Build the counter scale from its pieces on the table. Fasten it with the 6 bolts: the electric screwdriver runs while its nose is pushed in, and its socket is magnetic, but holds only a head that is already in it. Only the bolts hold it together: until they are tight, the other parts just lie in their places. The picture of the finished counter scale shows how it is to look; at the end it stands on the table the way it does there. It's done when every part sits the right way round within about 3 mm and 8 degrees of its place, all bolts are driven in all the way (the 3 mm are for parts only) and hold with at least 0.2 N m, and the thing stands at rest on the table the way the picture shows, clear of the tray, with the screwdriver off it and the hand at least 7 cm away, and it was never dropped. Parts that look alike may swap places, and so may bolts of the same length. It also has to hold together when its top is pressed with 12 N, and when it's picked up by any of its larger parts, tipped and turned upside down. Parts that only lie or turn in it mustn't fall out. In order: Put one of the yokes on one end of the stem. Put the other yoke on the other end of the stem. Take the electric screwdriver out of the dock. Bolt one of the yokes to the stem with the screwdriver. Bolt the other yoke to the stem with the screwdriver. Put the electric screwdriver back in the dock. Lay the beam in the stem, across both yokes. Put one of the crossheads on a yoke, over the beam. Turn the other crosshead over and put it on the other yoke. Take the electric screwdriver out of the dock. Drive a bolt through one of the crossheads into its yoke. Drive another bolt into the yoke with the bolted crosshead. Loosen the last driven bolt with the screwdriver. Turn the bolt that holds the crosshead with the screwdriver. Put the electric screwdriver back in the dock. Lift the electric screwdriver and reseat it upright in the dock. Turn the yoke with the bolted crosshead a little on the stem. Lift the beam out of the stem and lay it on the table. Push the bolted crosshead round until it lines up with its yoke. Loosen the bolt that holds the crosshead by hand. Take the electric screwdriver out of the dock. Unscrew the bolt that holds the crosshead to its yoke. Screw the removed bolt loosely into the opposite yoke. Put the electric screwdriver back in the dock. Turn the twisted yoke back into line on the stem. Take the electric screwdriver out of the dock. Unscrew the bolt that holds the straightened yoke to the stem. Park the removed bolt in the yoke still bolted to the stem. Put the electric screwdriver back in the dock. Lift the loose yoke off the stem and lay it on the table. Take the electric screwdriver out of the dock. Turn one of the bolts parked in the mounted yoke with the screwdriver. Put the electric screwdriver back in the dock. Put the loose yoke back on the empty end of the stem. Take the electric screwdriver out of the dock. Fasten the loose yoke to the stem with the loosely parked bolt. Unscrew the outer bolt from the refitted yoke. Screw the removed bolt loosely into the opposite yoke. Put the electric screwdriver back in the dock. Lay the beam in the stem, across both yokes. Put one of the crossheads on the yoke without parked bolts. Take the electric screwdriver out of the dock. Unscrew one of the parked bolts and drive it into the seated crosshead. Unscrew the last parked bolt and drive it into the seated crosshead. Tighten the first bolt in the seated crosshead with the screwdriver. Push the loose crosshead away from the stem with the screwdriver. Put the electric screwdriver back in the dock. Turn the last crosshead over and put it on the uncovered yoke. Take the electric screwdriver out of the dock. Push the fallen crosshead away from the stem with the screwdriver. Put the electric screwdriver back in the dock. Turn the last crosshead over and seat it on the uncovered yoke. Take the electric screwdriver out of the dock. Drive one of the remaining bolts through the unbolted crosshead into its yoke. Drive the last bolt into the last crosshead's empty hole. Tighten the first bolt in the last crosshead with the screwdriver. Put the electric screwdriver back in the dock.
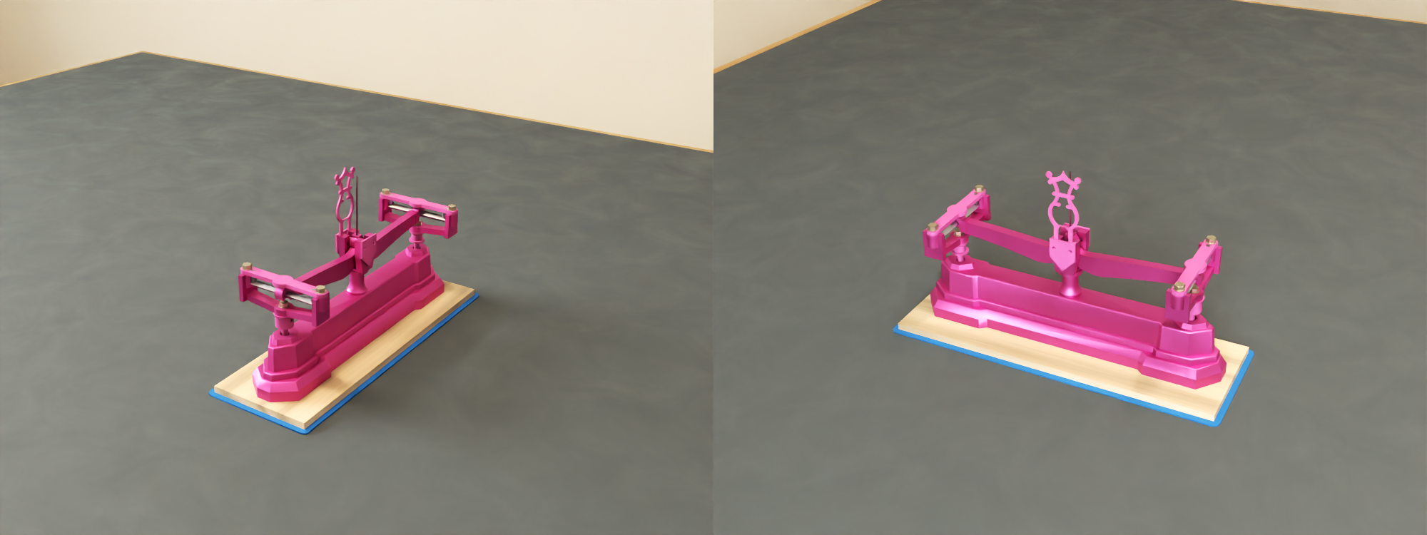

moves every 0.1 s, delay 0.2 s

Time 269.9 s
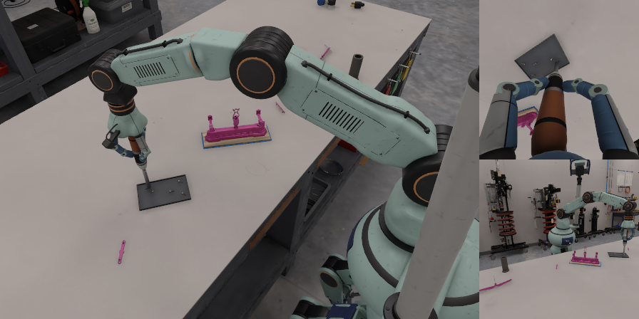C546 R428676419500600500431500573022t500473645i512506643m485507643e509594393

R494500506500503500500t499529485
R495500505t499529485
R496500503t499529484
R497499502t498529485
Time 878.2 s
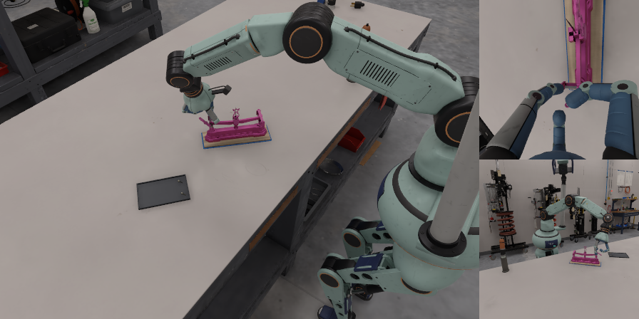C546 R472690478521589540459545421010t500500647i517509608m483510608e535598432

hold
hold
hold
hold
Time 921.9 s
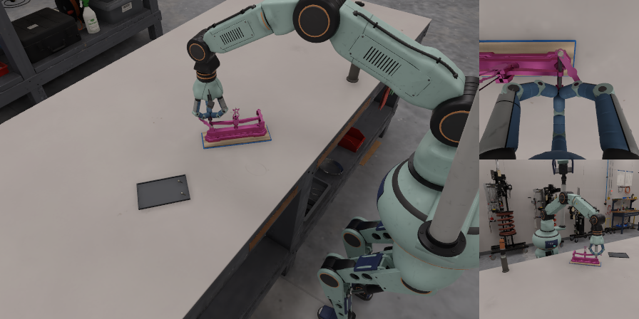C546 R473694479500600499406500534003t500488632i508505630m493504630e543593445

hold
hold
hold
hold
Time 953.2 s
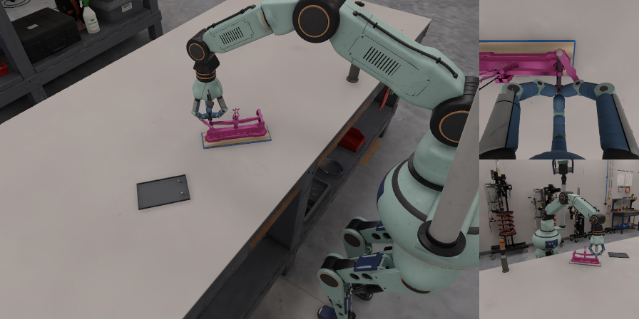C546 R472694479500600499406500534007t500487633i510506632m492504630e543593445

Rm498501501
Rm498501502
hold
hold
hold
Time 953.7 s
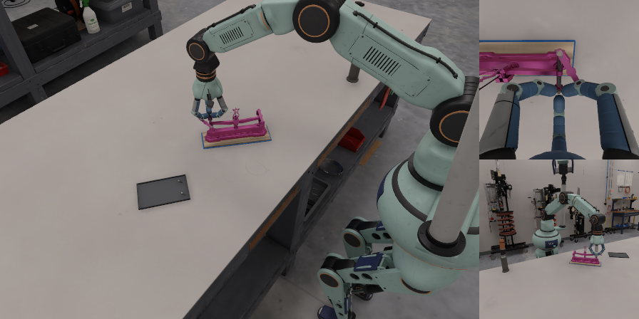C546 R472694479500600499406500534007t500488632i510505632m491506632e543593445

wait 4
Rt500501500i500499500m501500500
Rt500502499i498498499m502499499
hold
Ri498499499m502499499
hold
Rt500501500
Ri499500500
Rm501499500
Rt500501500
hold
Ri499499500
Rt500501500m501499500
hold
hold
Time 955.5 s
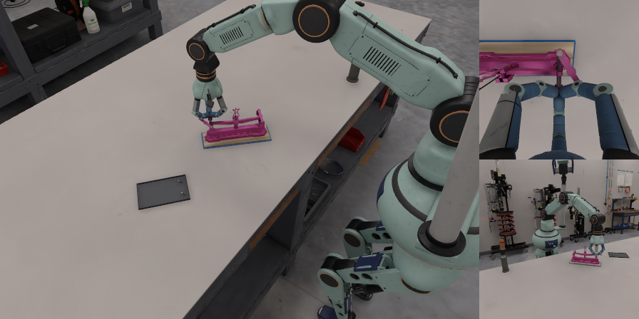C546 R472694479500600499406500534002t500490632i508505632m493504632e543593445

Rt500500501i500500501m499501501
hold
hold
hold
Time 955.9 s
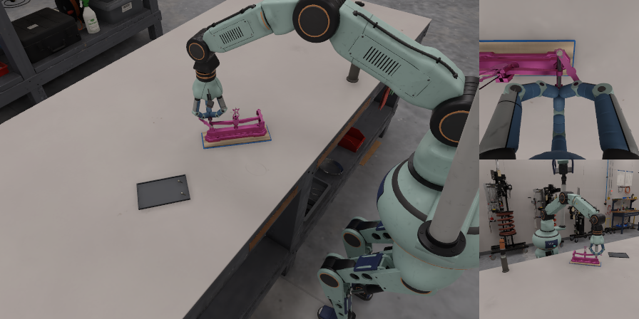C546 R472694479500600499406500534002t500491632i508504632m493504632e543593445

hold
hold
hold
hold
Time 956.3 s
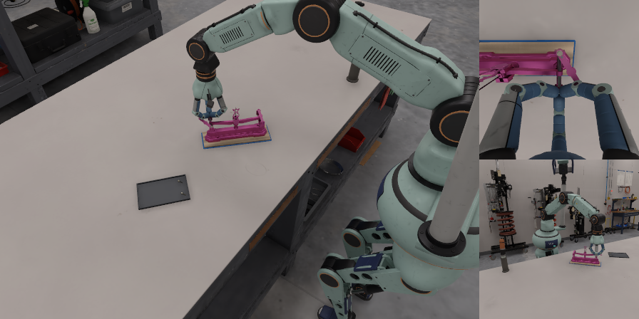C546 R472694479500600499406500534002t500491632i508504633m492505633e543593445

Rt500499501
hold
hold
hold
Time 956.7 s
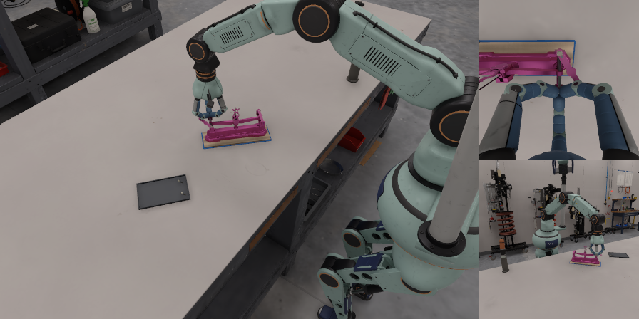C546 R472694479500600499406500534002t500491632i508504633m492505633e543593445

hold
hold
hold
hold
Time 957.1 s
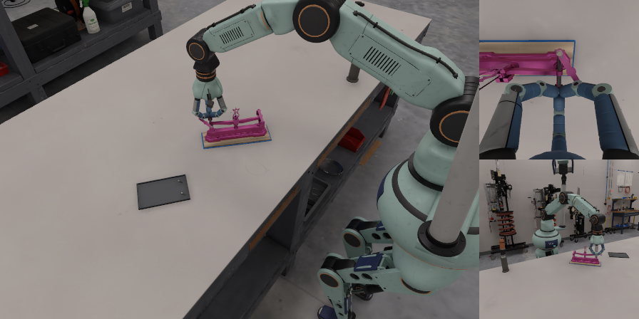C546 R472694479500600499406500534002t500491632i508504633m492505633e543593445

hold
hold
hold
hold
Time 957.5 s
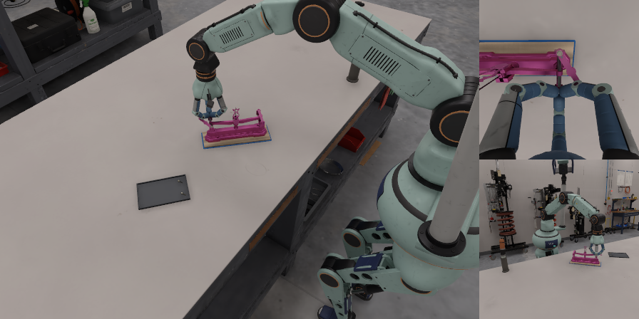C546 R472694479500600499406500534002t500491632i508504633m492505633e543593445

hold
hold
hold
hold
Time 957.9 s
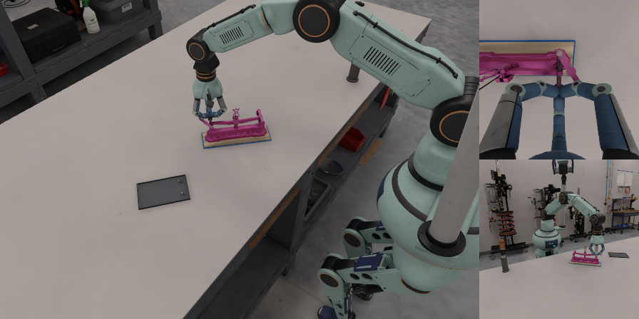C546 R472694479500600499406500534002t500491632i508504633m492505633e543593445

hold
hold
hold
hold
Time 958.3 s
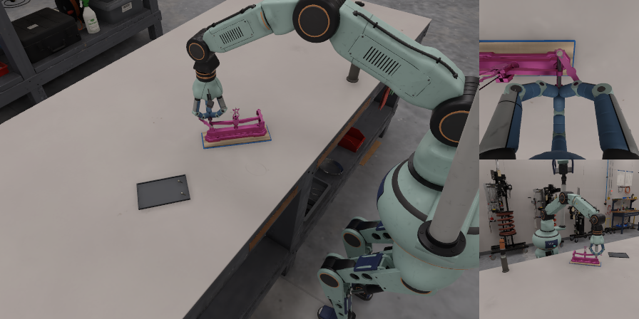C546 R472694479500600499406500534003t500490633i508504633m492505633e543593445

hold
hold
hold
hold
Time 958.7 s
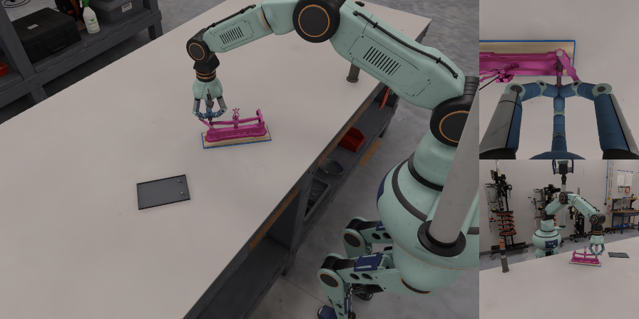C546 R472694479500600499406500534003t500490633i508504633m492505633e543593445

hold
Rt500500499
hold
hold
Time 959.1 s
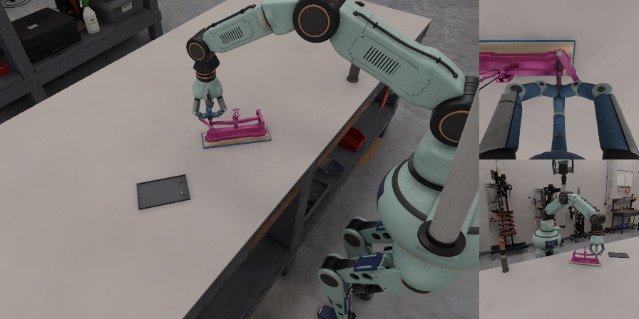C546 R472694479500600499406500534003t500490633i508504633m492505633e543593445

hold
Rt500500501
Rt500499501i502501500m499501500
hold
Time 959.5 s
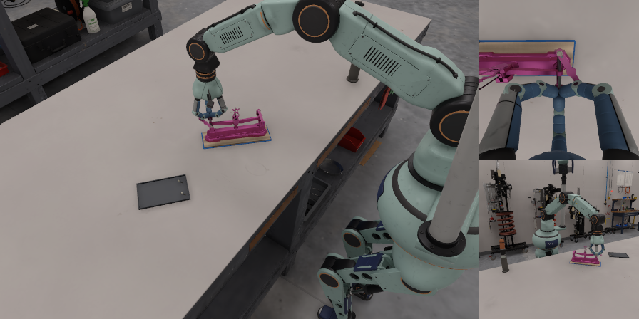C546 R472694479500600499406500534003t500490632i508504633m492505633e543593445

Rt500499500m499501500
hold
hold
hold
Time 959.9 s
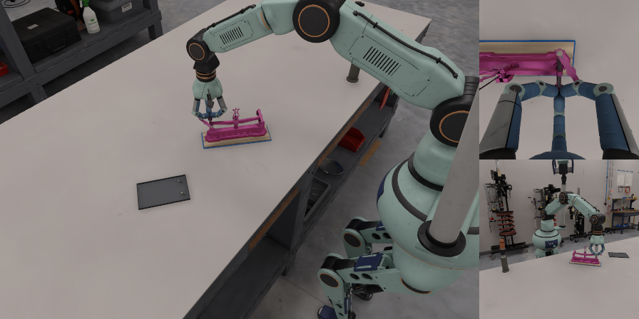C546 R472694479500600499406500534005t500489633i510505633m491506633e543593445

hold
hold
hold
hold
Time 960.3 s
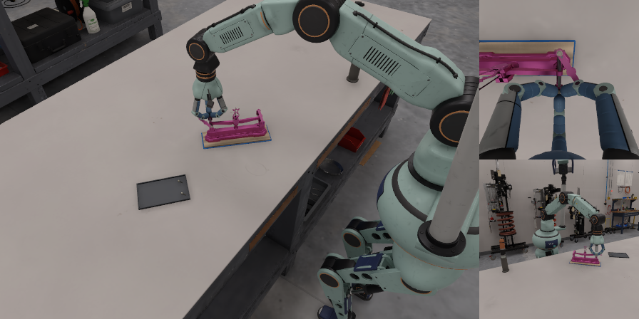C546 R472694479500600499406500534006t500489633i510505633m491506633e543593445

hold
hold
hold
hold
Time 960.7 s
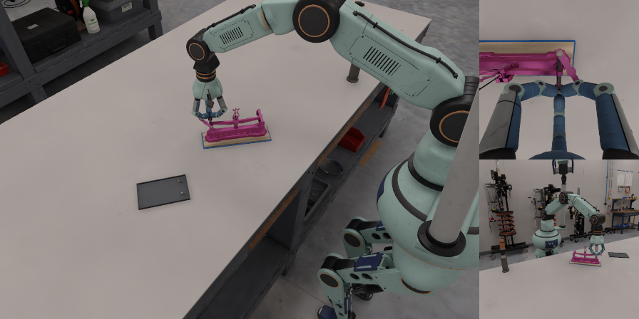C546 R472694479500600499406500534006t500489633i510505633m491506633e543593445

hold
hold
hold
R500501500
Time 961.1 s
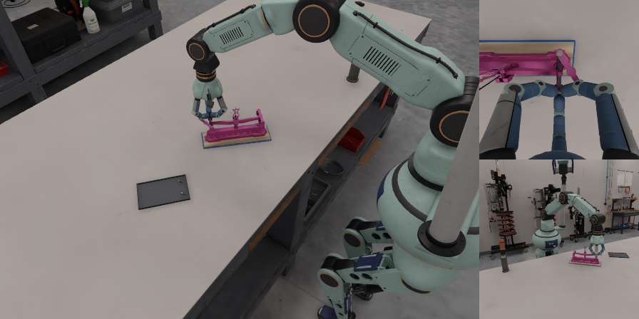C546 R472694479500600499406500534006t500489633i510505633m491506633e543593445

R500502500
R500502500
R500503500
R500500500
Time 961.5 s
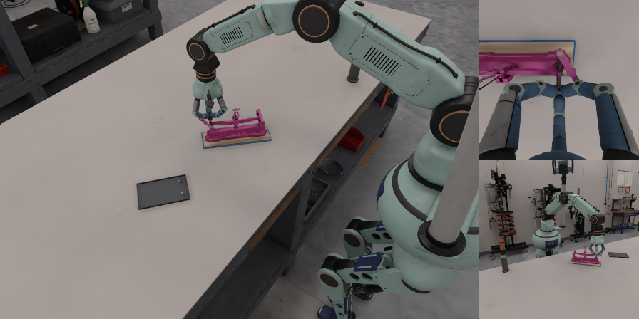C546 R472694479500600499406500534006t500489632i510505632m491506633e543593445

Rt500499501
hold
hold
hold
